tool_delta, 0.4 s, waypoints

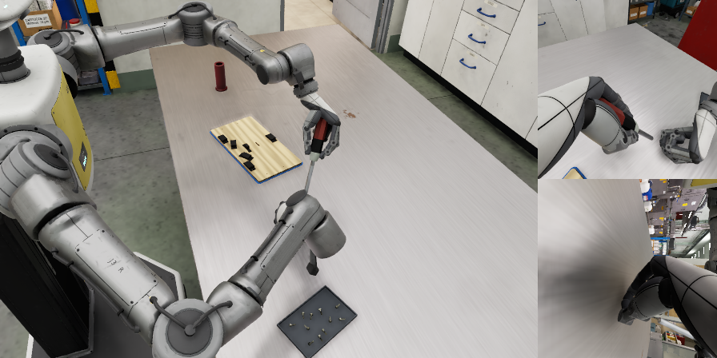R 79 784 701, 34 67 66, -89 -1 46, 0, tips 19 46 122, 20 57 123, 7 48 70, -11 46 62. L 120 633 800, -25 81 -53, -96 -26 6, 20, tips 16 -32 134, 20 -68 136, 5 -67 134, -11 -46 60. Base. Camera 794, 0 67 74, 100 0 0

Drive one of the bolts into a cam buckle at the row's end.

Rt501504498i501497498m500500500r500500500 L500501492500500500485t496457479i502527488m500517492r500501500
